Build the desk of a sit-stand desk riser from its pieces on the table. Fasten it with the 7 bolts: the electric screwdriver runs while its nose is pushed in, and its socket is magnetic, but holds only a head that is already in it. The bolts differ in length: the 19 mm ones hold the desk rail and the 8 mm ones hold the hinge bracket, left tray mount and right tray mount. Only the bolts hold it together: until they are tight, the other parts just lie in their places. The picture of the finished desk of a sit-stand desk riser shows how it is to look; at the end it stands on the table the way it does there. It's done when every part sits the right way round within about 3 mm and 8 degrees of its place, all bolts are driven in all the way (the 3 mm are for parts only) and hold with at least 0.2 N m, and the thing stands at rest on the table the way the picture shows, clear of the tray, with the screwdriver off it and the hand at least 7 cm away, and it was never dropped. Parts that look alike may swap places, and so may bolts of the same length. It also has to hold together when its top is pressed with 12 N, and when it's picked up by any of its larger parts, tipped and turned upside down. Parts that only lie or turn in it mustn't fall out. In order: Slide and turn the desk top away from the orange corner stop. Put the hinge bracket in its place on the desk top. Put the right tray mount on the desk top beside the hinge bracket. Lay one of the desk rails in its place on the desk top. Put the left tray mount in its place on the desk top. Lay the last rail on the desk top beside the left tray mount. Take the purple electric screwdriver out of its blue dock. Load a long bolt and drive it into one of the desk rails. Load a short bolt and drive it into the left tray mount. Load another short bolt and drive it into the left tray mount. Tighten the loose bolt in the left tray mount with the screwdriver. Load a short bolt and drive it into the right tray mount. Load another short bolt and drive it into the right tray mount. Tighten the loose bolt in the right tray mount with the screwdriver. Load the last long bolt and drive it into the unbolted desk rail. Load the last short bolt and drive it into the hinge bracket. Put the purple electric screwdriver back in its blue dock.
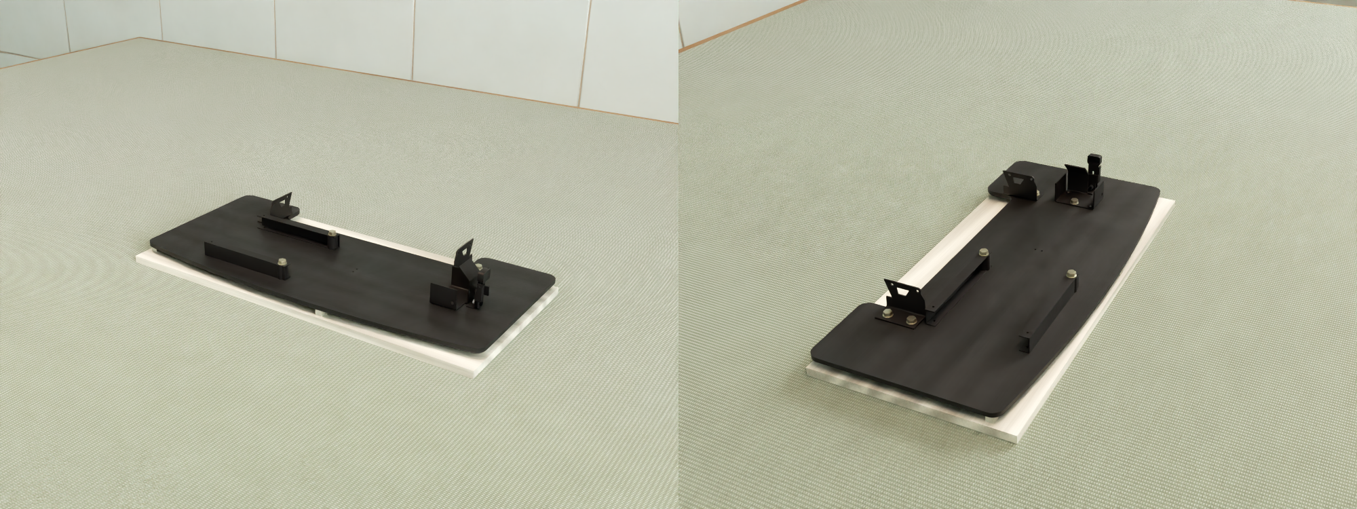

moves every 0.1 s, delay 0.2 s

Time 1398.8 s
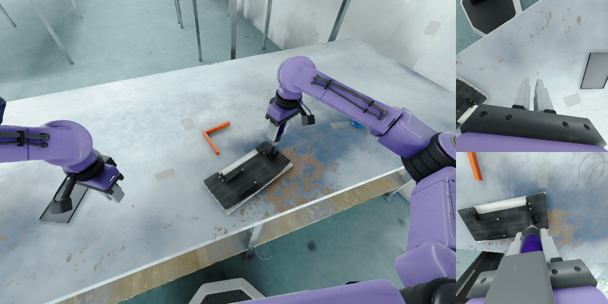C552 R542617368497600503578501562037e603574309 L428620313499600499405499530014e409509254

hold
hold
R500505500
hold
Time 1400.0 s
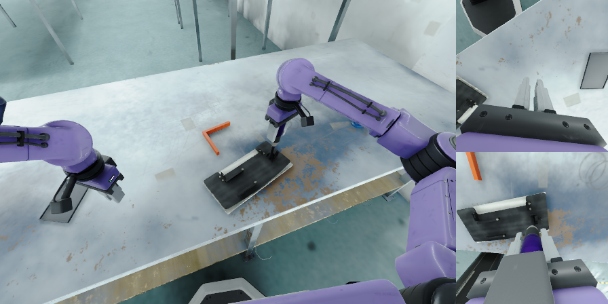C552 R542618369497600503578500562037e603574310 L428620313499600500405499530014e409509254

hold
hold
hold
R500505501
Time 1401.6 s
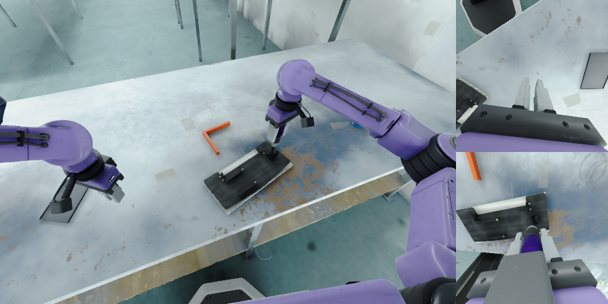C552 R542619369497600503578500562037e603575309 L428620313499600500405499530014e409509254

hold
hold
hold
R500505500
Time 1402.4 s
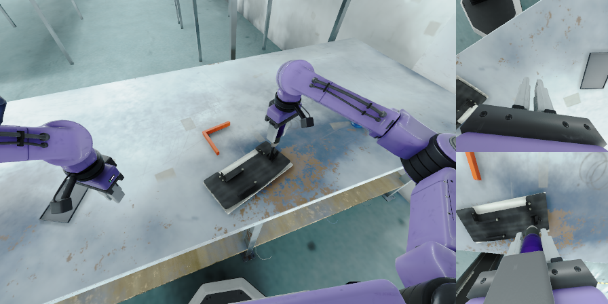C552 R542619369497600503578500562037e603575309 L428620313499600500405499530014e409509254

hold
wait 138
R499502499500500500500
R498498499501500498500
R495498497503500496500
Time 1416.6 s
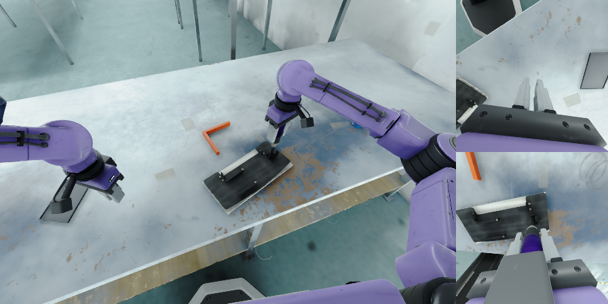C552 R542619369497600503578500562037e603575309 L428620313499600500405499530014e409509254

R492499495505500494500
R490500493507500492500
R489501492508500490500
R488502491508500490500e491499506
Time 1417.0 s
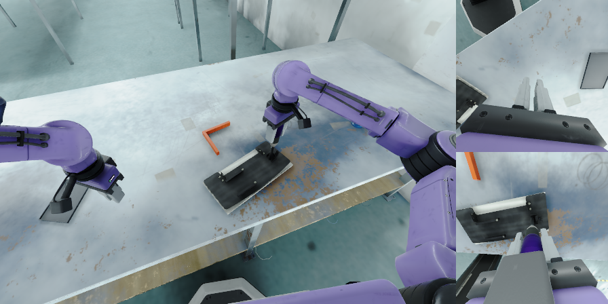C552 R540618368501600505578496562037e602574310 L428620313499600499405499530014e409509254

R488502491508500490500 Le500500500
R488503491509500490500
R487503490509500490500
R487504490509500489500
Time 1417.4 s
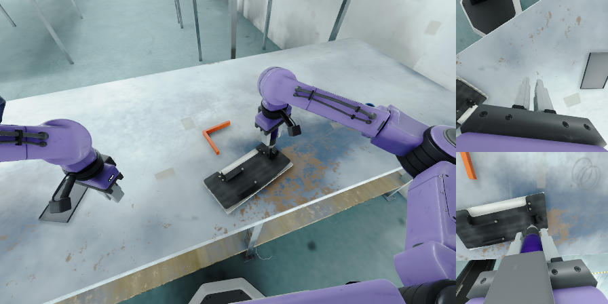C552 R536618364513598515577480561037e600572311 L428619313499600499405499530014e409509253

R487504490509500489500
R487504491508499489500e483498508
R488505492508499490500 Le500500500
R489504493508499491500
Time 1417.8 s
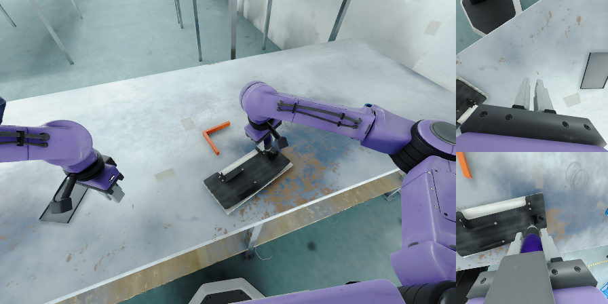C552 R532620361526593525574465558037e596570313 L428620313499600499405499530014e409509254

R491502493507500492500e486496506
R493500495506500495500
R496497497
R498491499
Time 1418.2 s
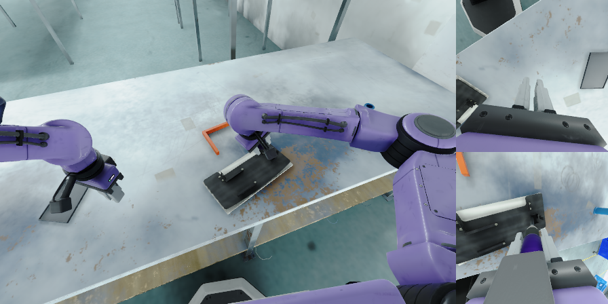C552 R529621359534589531570454555037e590568316 L428619313499600499405499530014e409509254

R500486498500500499500
R504474497498500501500
R509463494497500502500
R521456488494500506500e528480485
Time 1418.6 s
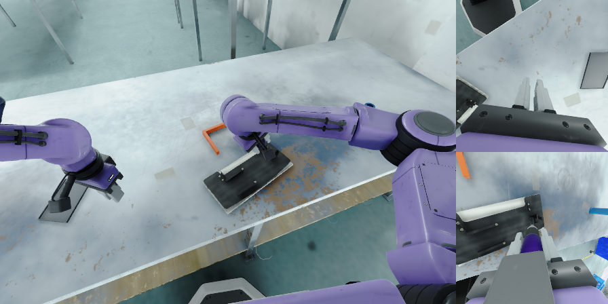C552 R528618358536587534569451553037e589567316 L428619313499600499405499530014e409509253

R532455481491500510500
R541457477488500513500
R546460474487501515500
R548461473486501515500
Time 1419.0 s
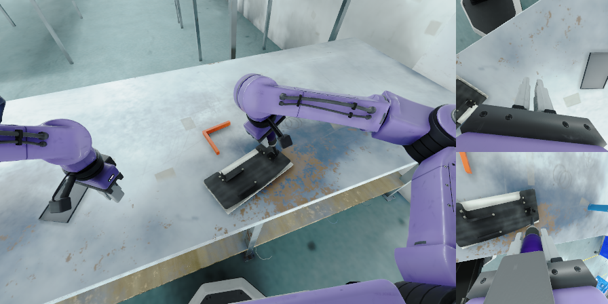C552 R535606355530591528572459557037e596561313 L428619313499600499405499530014e409509253

R549461473486501515500e547497457
R548462473486500515500
R547464475486500514500
R540469479489500512500
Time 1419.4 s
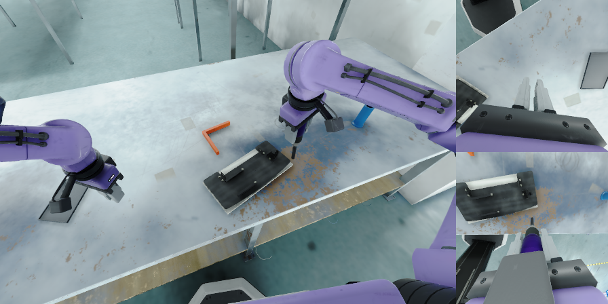C552 R548595348517597516576477560037e612558301 L428619313499600499405499530014e409509253

R531475484491500510500
R519484489
R510491494
hold
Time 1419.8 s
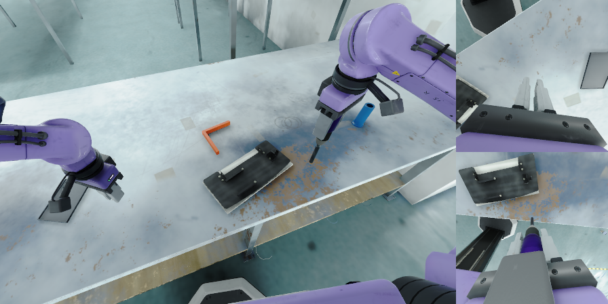C552 R562584341502600503578497562037e621558289 L427619313499600499405499530014e409509253

hold
hold
hold
hold
hold
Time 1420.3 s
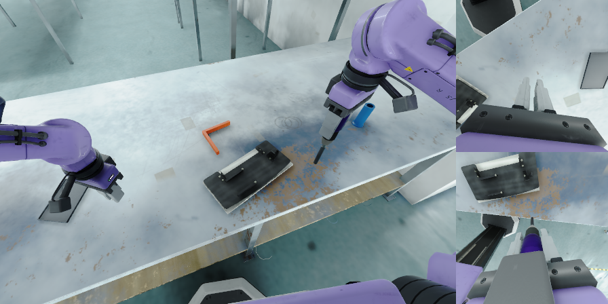C552 R564583340500600501578499562037e623558287 L428619313499600499405499530014e409509253

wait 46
R499499500 B499500503
R496499501500499500500 L497500497500499500500 B495500511
R490499504500498500500 L492500493500498500500 B490500523
R481498507500496500500 L485499486500496500500 B484499536
R473497509500494500500 L480499481500494500500 B479499549
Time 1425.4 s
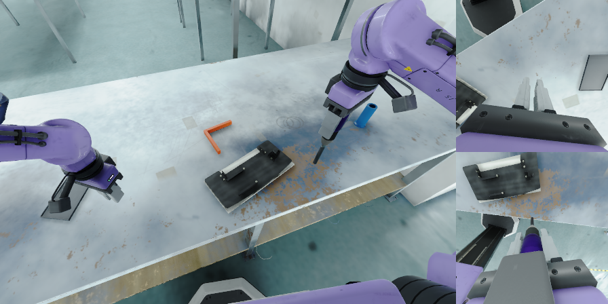C552 R563584340500600501578500562037e623558286 L427619313499600499404499530014e409509254

R468498511500493500500e481497525 L477499479500493500500 B474499559
R469498511500493500500 L478500479500493500500e559473497 B470498566
R472499510501493500500 L480500480500492500500e589470508 B467498574
R477499507501494500500 L473498481500489506500 B465497578
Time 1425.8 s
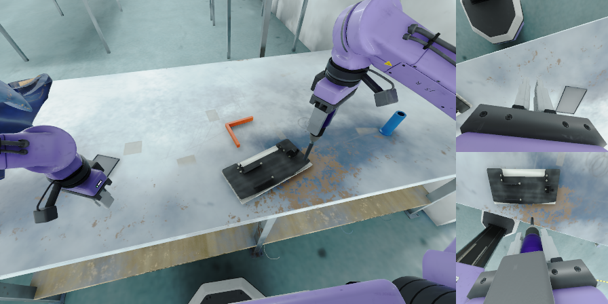C552 R556583344500600500574500567037e620557291 L422619308499600499403499524014e408508252

R483499506501495501500 L470496484500489510500e567489509 B464497580
R485498504 L471497486499492510500 B464497581
R489498502500498500500 L479499489499495507500 B464497580
L490500495499498503500 B465497577
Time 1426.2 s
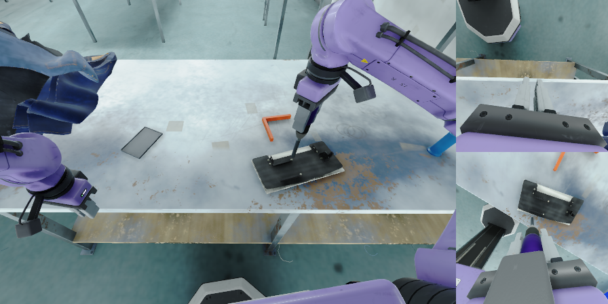C552 R549584346500600500570500571037e613557299 L415619303495600498401496515014e430501250

R503499499500500500500 L504500501500500500500 B468497571
R510499497500502500500 L519500509502503495500 B471498563
R516499496500503500500 L530500516503510490500e473502497 B475498554
R521500494500505500500 L530500519502510492500e454505494 B479499544
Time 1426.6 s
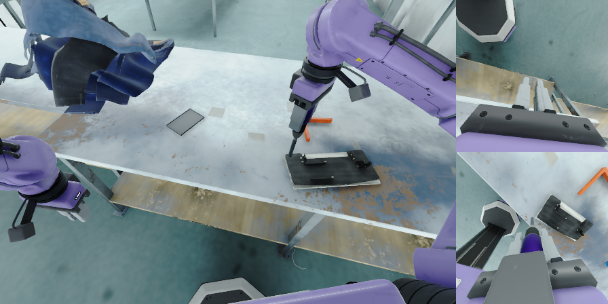C552 R547584347500600501569500572037e614556300 L411619301491600497401491511014e436501255

R523499492500505500500 L525500519501510495500e446509496 B484499534
R526499490500506500500 L521500519500507498500e450513500 B490499522
R529499489500506500500 L521500520500507499500e460514506 B495499510
R532500488499507500500 L523500522500507500500e471514511 B495499496
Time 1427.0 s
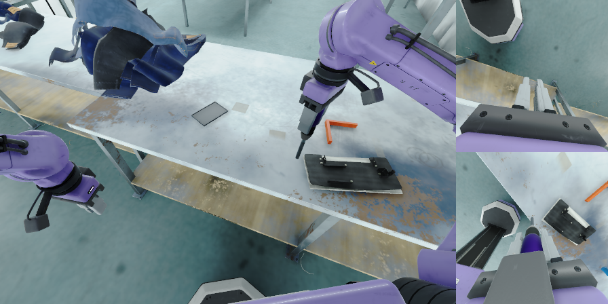C552 R553584345500600501573499569037e616557297 L420620306499600499402499521014e426502252

R534500486499508500500 L526500523500508500500e480513516 B489500481
R536499481500509500500 L529499523501509500500e488511520 B480500465
R539497476500509500500 L531498521501509500500e495510522 B470501450
R539497475501509500500 L533497519501509500500 B463501438
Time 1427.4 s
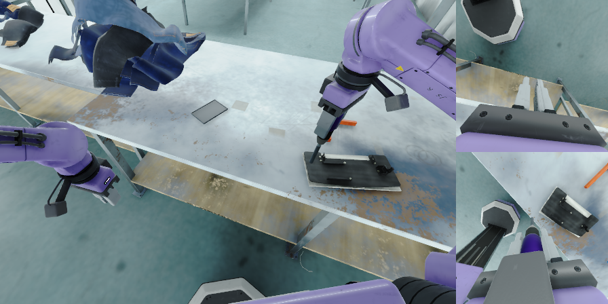C552 R563584340500600500578500563037e621558290 L427620312499600498404499529014e414506251

R537498476500509500500 L532498518501509500500e505508522 B458502429
R531499480500508500500 L528499517501508500500 B455503423
R524499484499506500500 L522500514501506500500 B453503420
R516498488500504500500 L515500509501504500500 B453503422
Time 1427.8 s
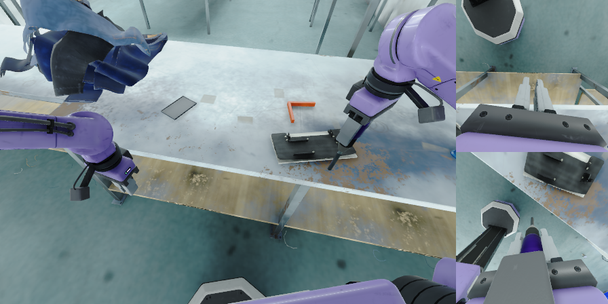C552 R574584334500600501584500555037e626561285 L436620320498600499408499538014e412509260

R506498493 L507500503 B456503427
R498498500500500499500 L498500499500500499500 B460503433
R489499506500498499500 L490501496500498499500e491501494 B467502445
R480499512499496499500 L482501492500496499500 B474502459
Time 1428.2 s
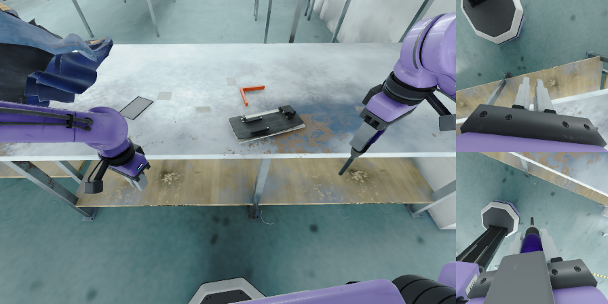C552 R580584331499600501586500551037e630564273 L441620323498600500409498542014e416510265

R472499517500494500500 L475501488500494500500 B484501474
R466499520500493500500 L471501484500492500500 B493501488
R466500521500492500500 L471501482499492500500 B502501493
R473500517500494500500 L477502486499494500500 B508501485
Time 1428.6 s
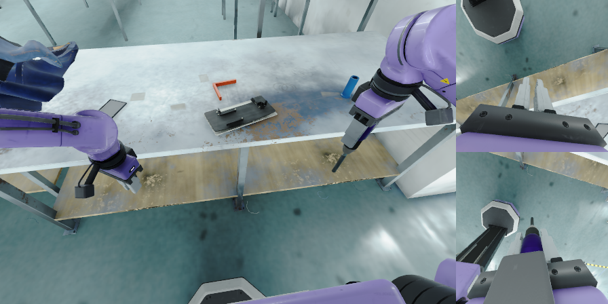C552 R574584334500600501584500555037e628562279 L436619320498600500408499538014e413510262

R489500507500497500500 L490501495499498500500 B514500471
R507500497500502501500 L506500505500502500500 B520500458
R521500489500505501500 L517499512500505500500e503504513 B525500448
R525500487500506501500 L521500515500506500500 B529499439
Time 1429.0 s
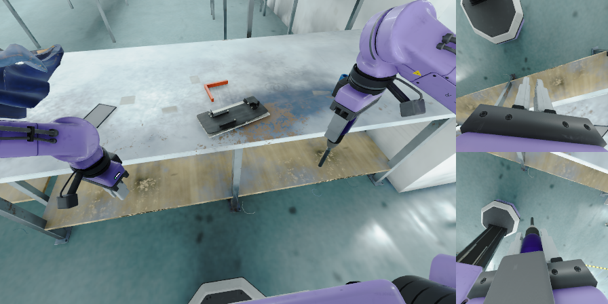C552 R568584338500600501580499560037e625559286 L430620316499600500406499533014e411509254

R524500485500506500500 L520500516500506500500 B533498429
R522499485500506500500 L519500514500506500500 B536498424
R519499487500505500500 L517500512500505500500 B538498421
R515499490500504500500 L514500509500504500500 B539498419
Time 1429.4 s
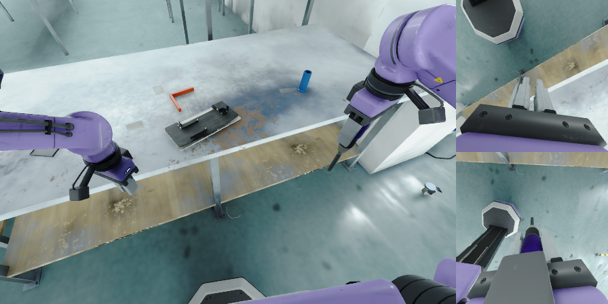C552 R574584334499600501584500554037e627561280 L436620320499600500408499539014e412510256

R511499492500503500500 L510500506500503500500 B538497417
L507499503 B537497419
L503499500 B535498424
R497498501500499499500 L498499497501499500500 B533498432
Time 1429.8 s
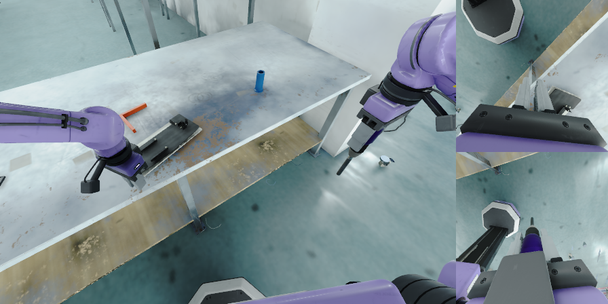C552 R578584331499600501586500551037e631563273 L439620323499600499409499542014e414511263

R491498505500498499500 L492500494500498500500 B529498439
R487498509500496499500 L488500492500496500500 B524499448
R483499511500495500500e492496519 L485500488500495500500 B519499461
R479498512500494500500 L481499485501494500500 B513499472
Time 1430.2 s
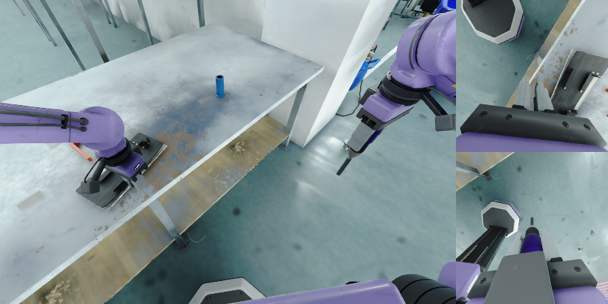C552 R578584331500600501586500551037e630563273 L439620322499600500409499542014e414511263

R475498514500493500500 L478499483501493500500 B507500485
R471498515500493500500 L476499481500493500500 B503500499
R468498516501492500500 L474499479500492500500e487498479 B505500511
R466498517501492500500 L474500478500492500500 B509500523
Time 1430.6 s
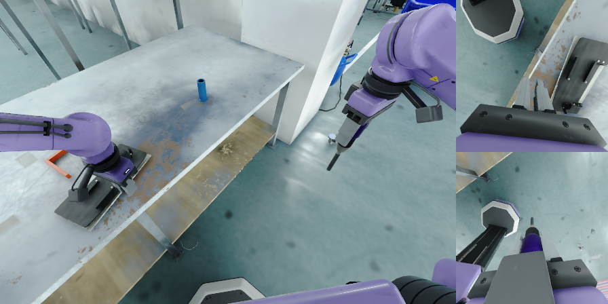C552 R571584336500600500582500557037e627561279 L433620318499600500407499536014e412510259

R467499518500492500500 L474501480500492500500 B514500535
R467500518500492500500 L476502481499492500500 B519500545
R469500515500493500500 L478501480499493500500 B523501555
R471499513500493500500 L480500481500493500500e461517473 B527501563
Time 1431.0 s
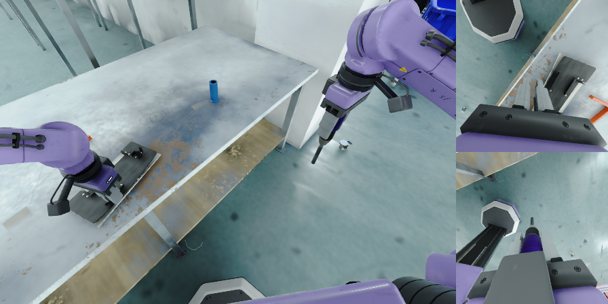C552 R562584341500600500577500564037e623559286 L426620312499600500404499528014e409509253

R473499511500494500500 L482500482500494500500e402573460 B530502570
R477498509501495500500 L467494484498500513500e406576467 B532502575
R478499507501495500500 L471489496502506517500 B534502579
R484498505 L479487505505508517500e471532491 B535502581
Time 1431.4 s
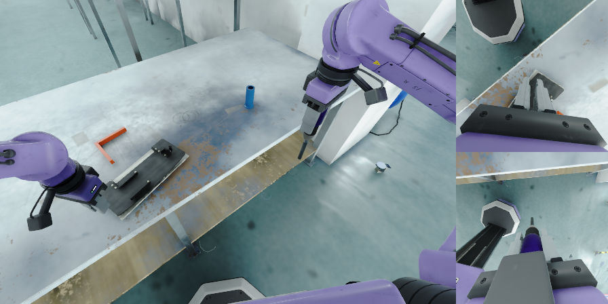C552 R553584345500600500572500569037e618557291 L420620305500600498402500522014e398513246

R490499503500497500500 L497487508506508510500 B535503583
R495499503 L505491506504506505500 B534503582
R497498500 L502496503502503502500 B533502577
R500498498500501500500 L495502498499499500500 B531502571
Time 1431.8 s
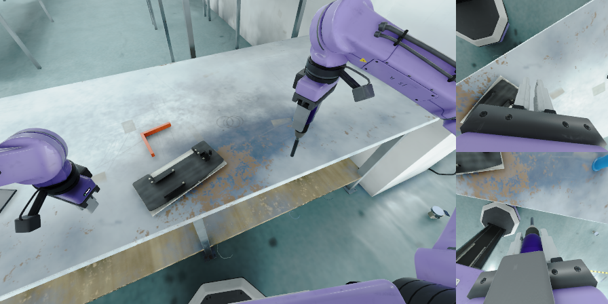C552 R548584347500600500569500572037e615556294 L415616305485599502405485529014e383527241

R506498496 L492507493496495499500 B528502566
R511499494500503500500 L499510490495490493500e499500500 B525502559
R516498492500504500500 L519513498498490483500e509488505 B521501548
R519499490500505500500 L526509506500494485500e532466516 B517501538
